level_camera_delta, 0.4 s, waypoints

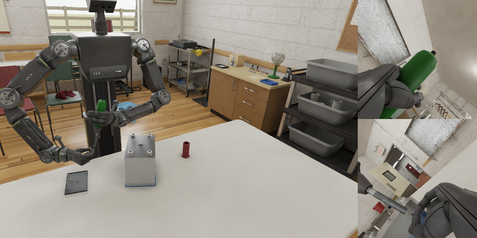R -356 626 903, 84 -4 55, 55 -1 -84, 0, tips 15 35 90, 16 45 91, 5 38 53, -9 36 47, -18 35 42. L -361 437 914, -84 -35 -42, -52 25 82, 0, tips 14 -45 102, 17 -65 105, 4 -38 104, -10 -50 102, -23 -51 91. Base. Camera 791, 2 44 90, 100 -5 0

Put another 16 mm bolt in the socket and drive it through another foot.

R501497502500498500500t501505497i501496497m500500500r500500500l501499501 L500499500500500499500t499474485i500508500m501512493r500500500l500501500 B500500500
